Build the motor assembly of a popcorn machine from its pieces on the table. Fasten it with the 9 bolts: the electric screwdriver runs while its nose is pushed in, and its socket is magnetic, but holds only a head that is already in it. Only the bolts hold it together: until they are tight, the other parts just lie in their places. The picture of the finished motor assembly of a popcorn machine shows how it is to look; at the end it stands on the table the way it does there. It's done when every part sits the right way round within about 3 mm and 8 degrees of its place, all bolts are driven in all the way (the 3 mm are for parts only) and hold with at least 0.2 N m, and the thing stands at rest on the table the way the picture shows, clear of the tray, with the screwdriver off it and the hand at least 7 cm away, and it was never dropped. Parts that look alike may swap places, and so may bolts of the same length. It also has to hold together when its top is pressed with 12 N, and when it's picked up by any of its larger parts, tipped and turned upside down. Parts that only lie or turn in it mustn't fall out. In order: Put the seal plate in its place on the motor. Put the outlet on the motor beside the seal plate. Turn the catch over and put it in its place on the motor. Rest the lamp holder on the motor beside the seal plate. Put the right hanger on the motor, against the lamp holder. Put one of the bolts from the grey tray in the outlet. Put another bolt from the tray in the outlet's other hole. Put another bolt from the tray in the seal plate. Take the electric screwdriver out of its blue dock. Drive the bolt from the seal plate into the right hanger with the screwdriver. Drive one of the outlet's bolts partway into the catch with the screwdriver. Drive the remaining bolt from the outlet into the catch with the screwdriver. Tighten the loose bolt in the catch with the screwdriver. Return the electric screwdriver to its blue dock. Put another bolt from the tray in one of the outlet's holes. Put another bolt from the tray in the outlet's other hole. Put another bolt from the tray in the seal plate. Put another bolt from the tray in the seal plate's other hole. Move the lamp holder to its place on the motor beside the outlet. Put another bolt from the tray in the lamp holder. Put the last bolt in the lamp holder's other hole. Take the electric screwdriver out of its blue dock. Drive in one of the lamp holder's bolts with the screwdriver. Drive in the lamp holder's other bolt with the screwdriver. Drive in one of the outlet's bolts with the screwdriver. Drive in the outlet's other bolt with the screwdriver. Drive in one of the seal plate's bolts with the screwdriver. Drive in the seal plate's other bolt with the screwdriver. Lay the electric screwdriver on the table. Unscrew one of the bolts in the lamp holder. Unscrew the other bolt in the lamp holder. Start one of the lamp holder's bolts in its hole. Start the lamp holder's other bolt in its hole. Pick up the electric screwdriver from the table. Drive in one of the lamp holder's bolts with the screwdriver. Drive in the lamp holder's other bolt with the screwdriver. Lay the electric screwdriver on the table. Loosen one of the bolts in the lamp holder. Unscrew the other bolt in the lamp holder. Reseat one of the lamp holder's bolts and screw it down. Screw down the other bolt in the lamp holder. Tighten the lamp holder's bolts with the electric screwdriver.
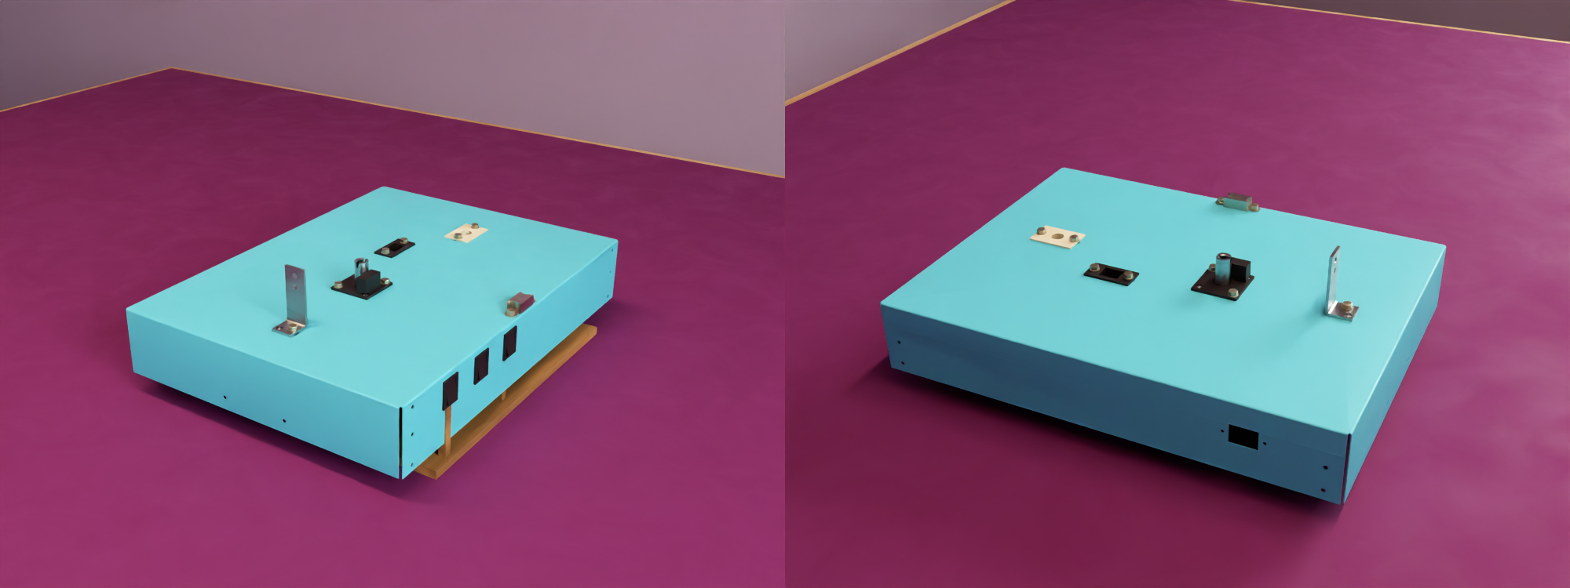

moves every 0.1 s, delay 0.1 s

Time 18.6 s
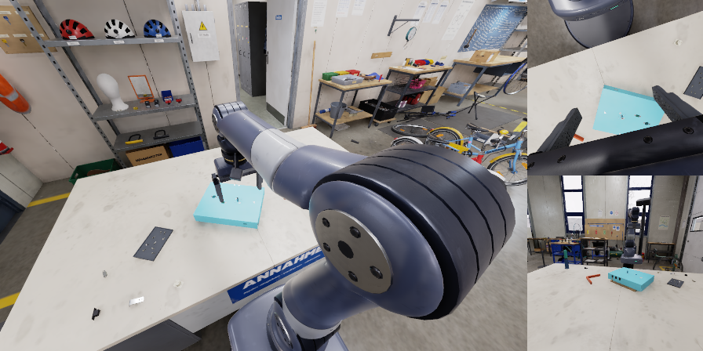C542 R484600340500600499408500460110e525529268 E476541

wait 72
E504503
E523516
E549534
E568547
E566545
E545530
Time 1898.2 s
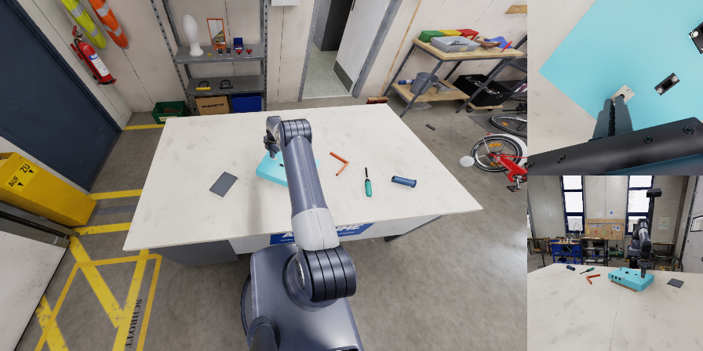C554 R507694426500600499562499421005e518592355 E494554

hold
hold
R500498499
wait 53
R500499499
R500499499500500500514
R500500499500500500507
hold
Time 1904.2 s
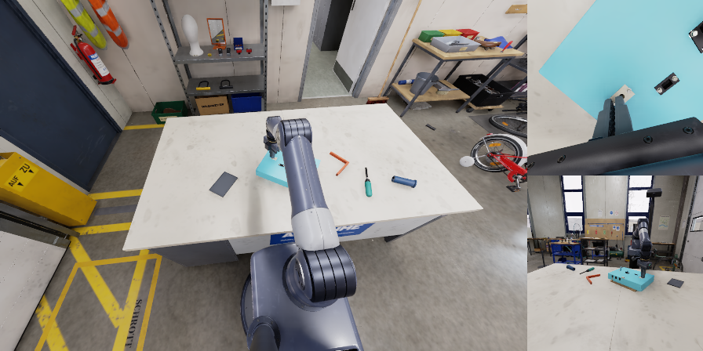C554 R507694426500600499561499421012e518591354 E494554

hold
R501499499500505500500
R501499499500523500500
R501499500500541500500
R500499500500549500500
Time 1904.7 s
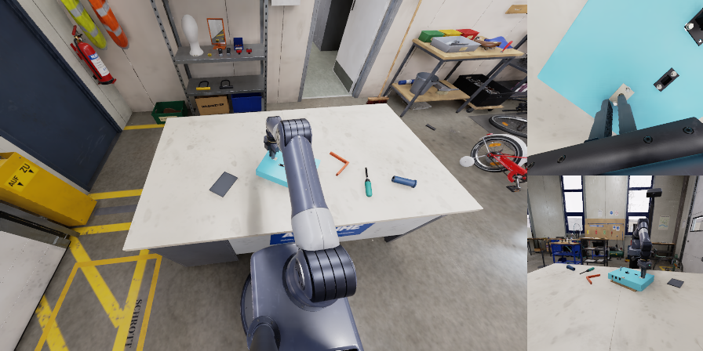C554 R507695426500600499549499413012e518592354 E494554

R500499499500550500500
R500498499501550500500
R501498499501549500500
R501499499500549500500
R501500499500550500500
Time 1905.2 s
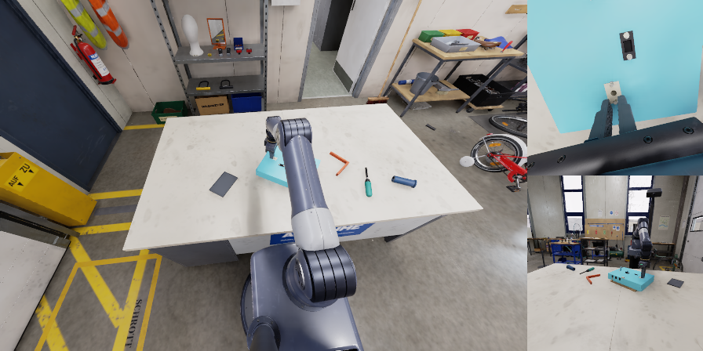C554 R507694426500600500449500414012e518591354 E494554

R501499499500550500500
R500499499500549501500
R500499499500550501500
R501500499500550500500
R501499499500550500500
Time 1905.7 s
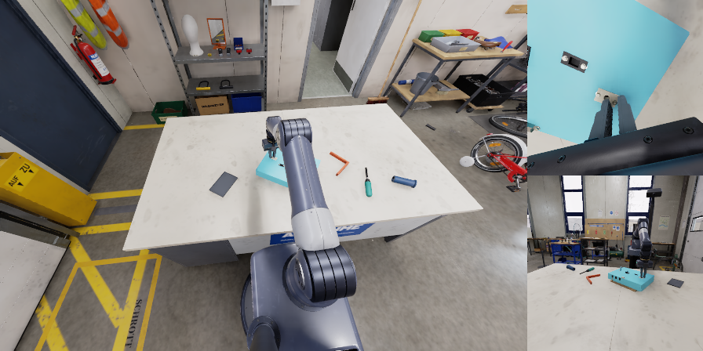C554 R507694426500600500400500492012e518591354 E494554

R500499499500549500500
R500499499500549500500
R500500499500549500500
R501499500500550500500
R501499499500550500500
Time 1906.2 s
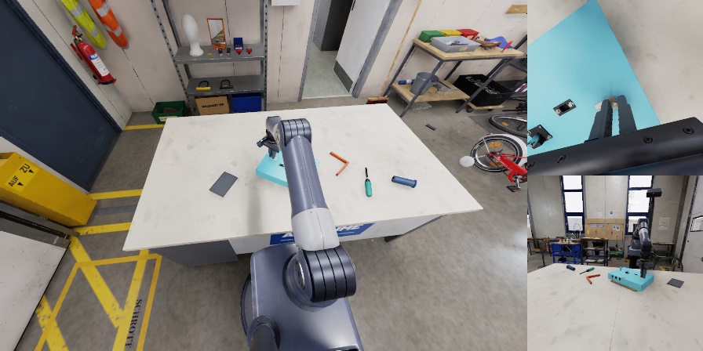C554 R507694426500600499428501570012e518592354 E494554

R501499499500550500500
R501499499500549500500
R501499499501550500500
R501500499501546500500
R500499500500527500500
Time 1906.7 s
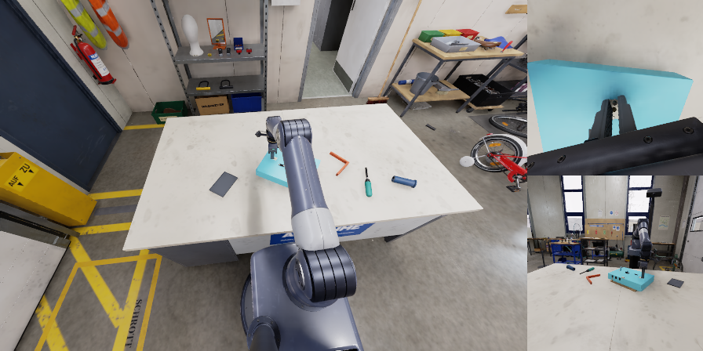C554 R507694426500600500523500597012e518591354 E494554

R500500499500509500500
R500499499
hold
hold
hold
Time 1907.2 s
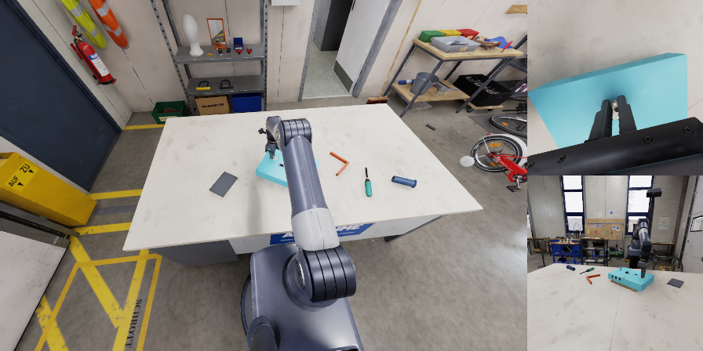C554 R507694426500600499538500592012e518591354 E494554

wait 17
R501499499500500500488
hold
hold
hold
hold
hold
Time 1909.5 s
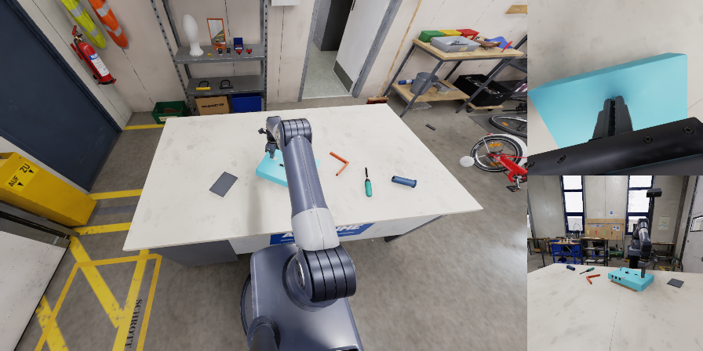C554 R507694426500600499538500592005e518591354 E494554

hold
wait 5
R500500500500489500500
R500500500500468500500
R501500500500454500500
R501500500500451500500
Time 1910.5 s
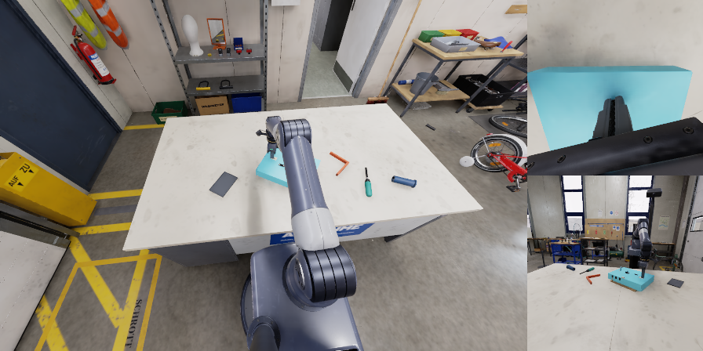C554 R507694426500600499498501600005e518592355 E494554

R501500500501451500500
R501500500501449501500
R501500500500450500500
R501499500500450500500
R501499499501450500500
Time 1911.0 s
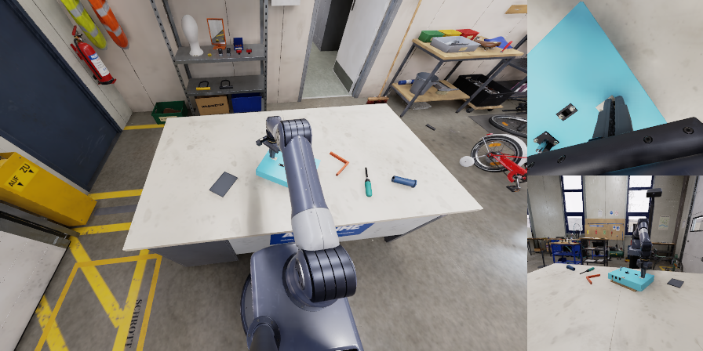C554 R507694426500600499418501557005e518592355 E494554

R501499499501449500500
R501499500500450500500
R501499500500450500500
R501499500500451500500
R501499500501450500500
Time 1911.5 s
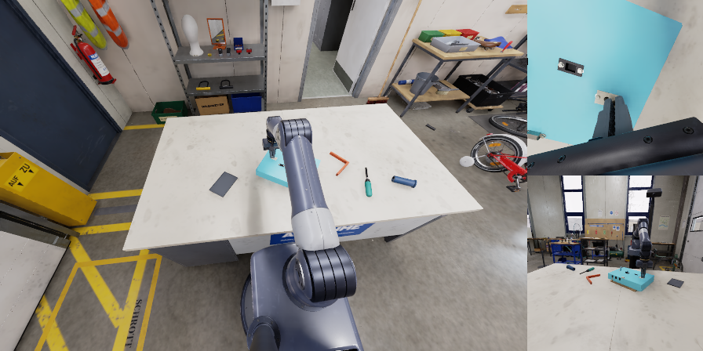C554 R508694426499600499403499474005e518591354 E494554

R501499500501450500500
R501499500501451499500
R501499499501451499500
R501499499500451500500
R502499499500451500500
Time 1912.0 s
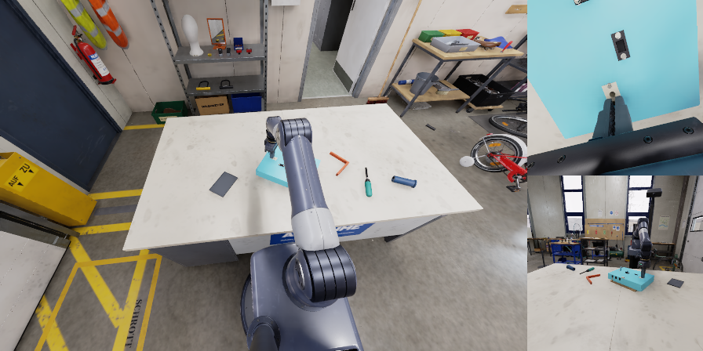C554 R508694426499600499474499403005e518591354 E494554

R502499499500451500500
R502499500500451500500
R502499500500450499500
R502499499501461499500
R502499499501482500500
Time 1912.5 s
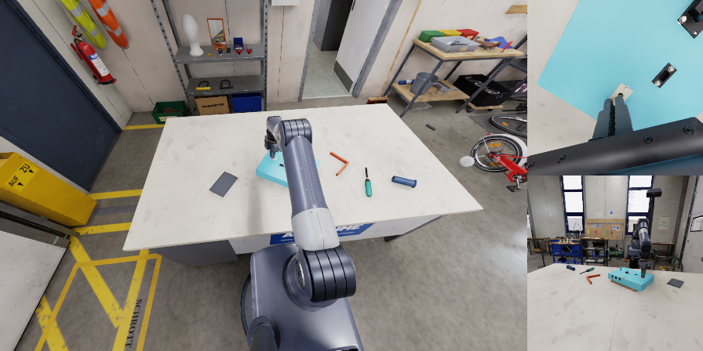C554 R507694426500600499558499418005e518591354 E494554

hold
hold
R502499500500500499500
hold
hold
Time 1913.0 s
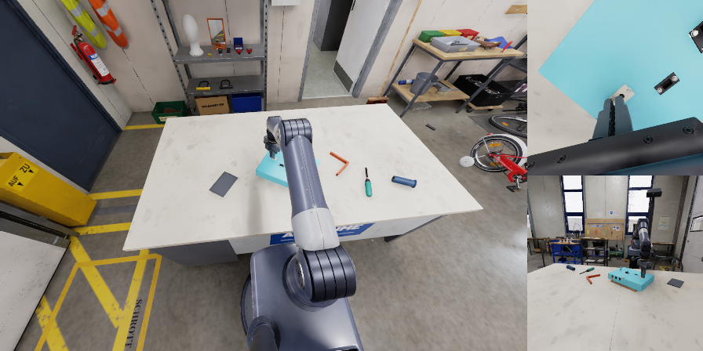C554 R508694426499600499561499421005e518591354 E494554

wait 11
R501498499
hold
hold
hold
hold
hold
hold
hold
hold
hold
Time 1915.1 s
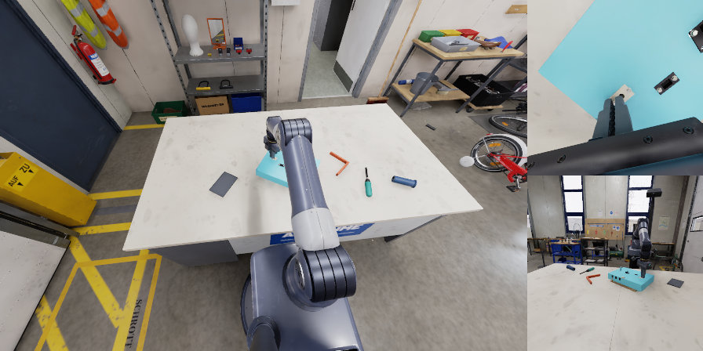C554 R511693424500600499561499421005e522589352 E494554

hold
hold
hold
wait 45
R501499499500500500514
R501499499500500500507
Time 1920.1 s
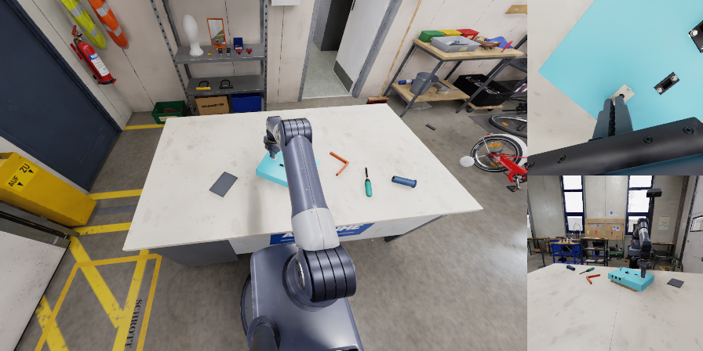C554 R511693424500600499561499421005e522589352 E494554

R501499499
hold
R500499499500506500500
R500499499500525500500
R500499499500542500500
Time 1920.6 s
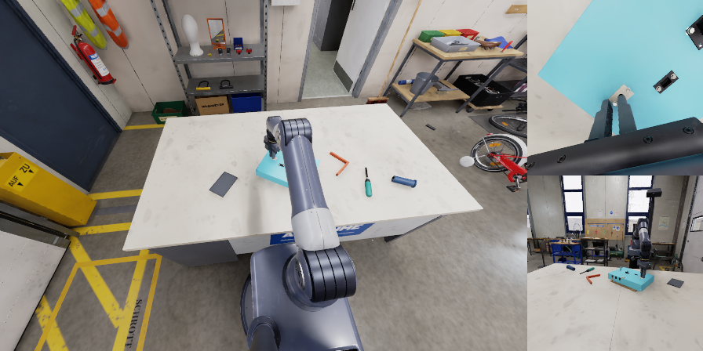C554 R508694426500600499554499416012e518591354 E494554

R500500498500549500500
R500500498500550500500
R500499499500551500500
R501499499500549500500
R501499499500549500500
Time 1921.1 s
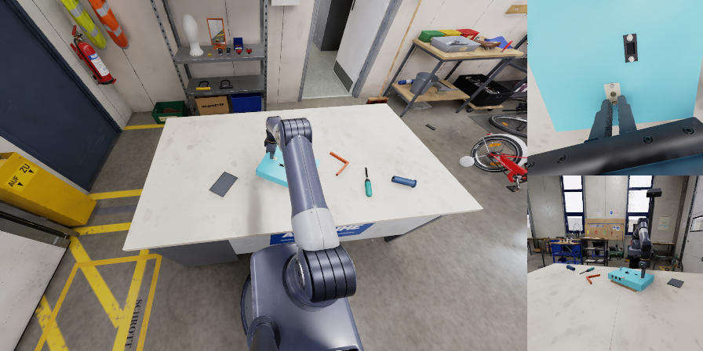C554 R507694426500600499456499410012e518591354 E494554

R501499500500550500500
R501499500500550500500
R501500500500550500500
R500499500500550500500
R500499499500550500500
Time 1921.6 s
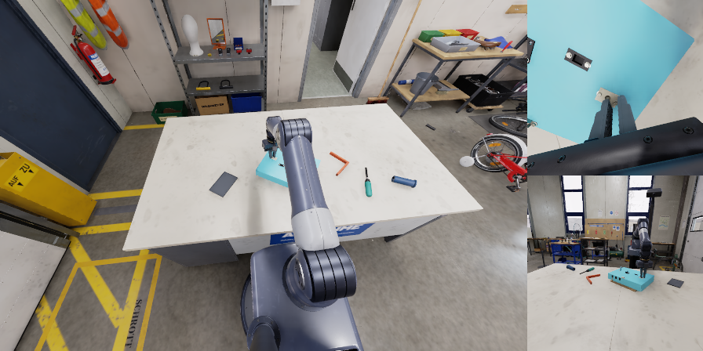C554 R508694426500600499403500475012e518591354 E494554

R500499499500550500500
R500499499500549500500
R500499499500550500500
R500498499501549500500
R500499499501550500500
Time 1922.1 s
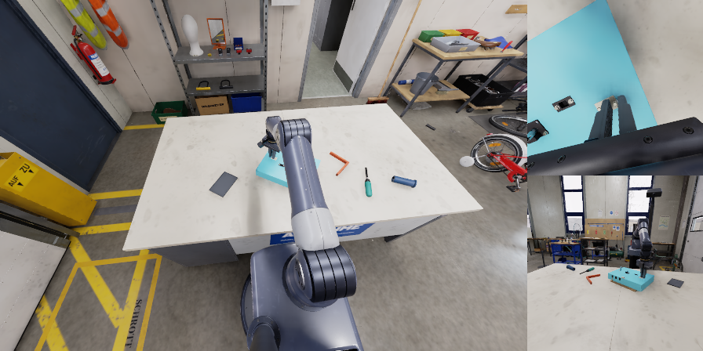C554 R507694426500600500430500571012e518591354 E494554

R501499499500550500500
R501500499500550500500
R501499499500549500500
R501499499500550500500
R501499499500543500500
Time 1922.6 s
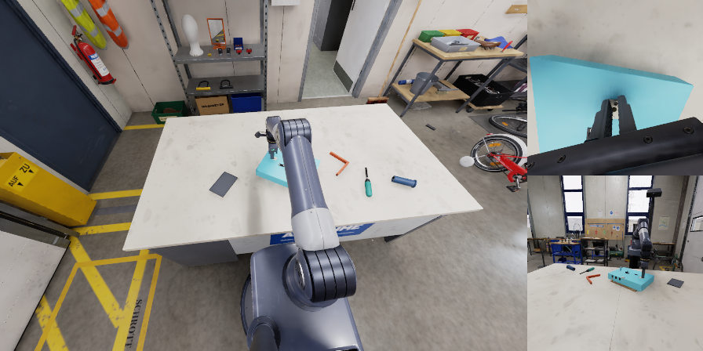C554 R507694426500600499508501600012e518591354 E494554

R500499499500524500500
hold
hold
hold
hold
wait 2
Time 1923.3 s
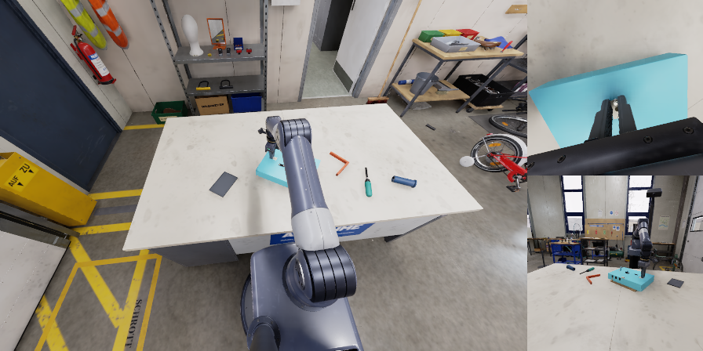C554 R507694426500600499538501593012e518591354 E494554

hold
hold
hold
hold
hold
hold
hold
hold
hold
hold
hold
hold
hold
hold
hold
hold
R501500499
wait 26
R501499500
hold
hold
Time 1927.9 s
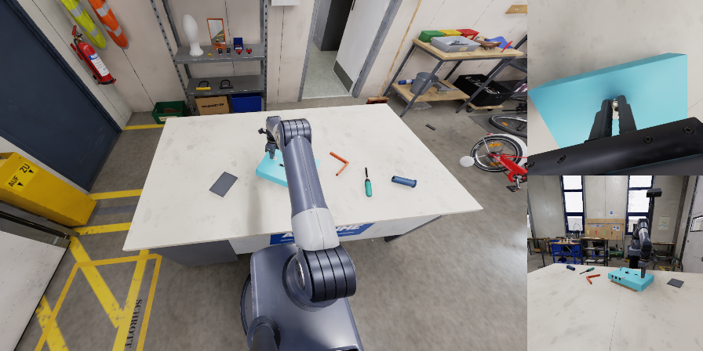C554 R507694426500600499538501593012e518592354 E494554

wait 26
R500499499501500500488
hold
hold
hold
hold
hold
hold
hold
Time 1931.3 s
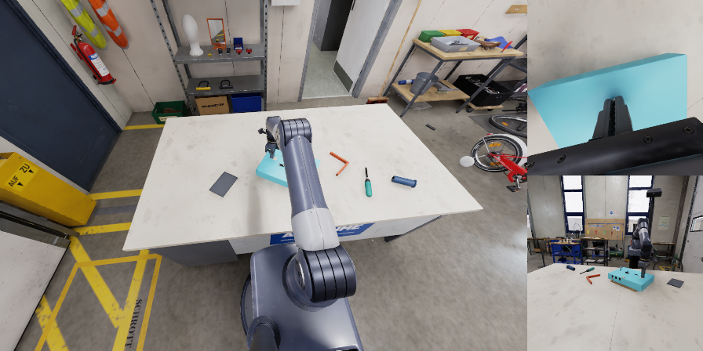C554 R507694426500600500538500593005e518591354 E494554

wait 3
R501500499500495500500
R501499500500477500500
R501499500500459500500
R501499500500452500500
R501500500500451500500
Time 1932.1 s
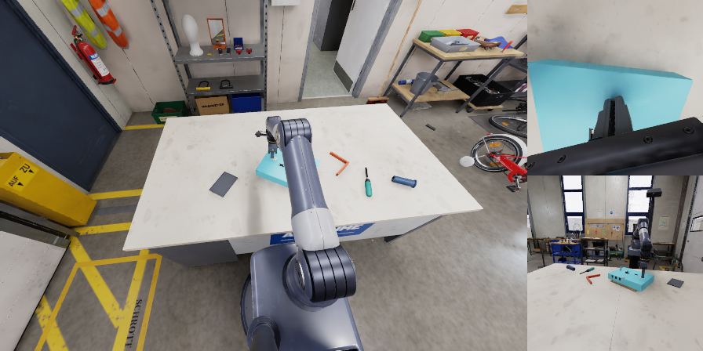C554 R507694426500600499487501599005e518591354 E494554

R501500500500450500500
R501500500500450500500
R501500500500450500500
R501500500500451500500
R501500500500451500500
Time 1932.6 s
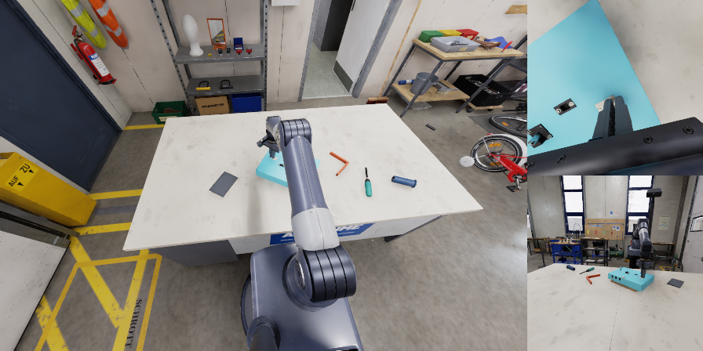C554 R507694426500600499412501547005e518592355 E494554

R500500500501450500500
R500499499501450500500
R500499499500451500500
R501500499500450500500
R501500499500449500500
